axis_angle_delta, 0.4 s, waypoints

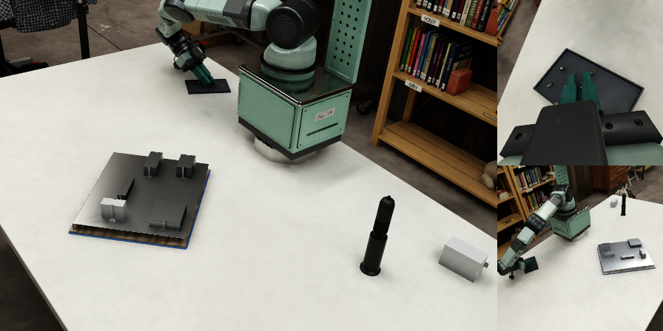R -24 -440 783, -23 79 -57, 96 28 0, 10. Camera 1040 1032 1687, -54 -62 -57, -78 62 7

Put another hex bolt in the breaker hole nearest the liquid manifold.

position: 0.0 0.0 -0.1; gripper: 0.7
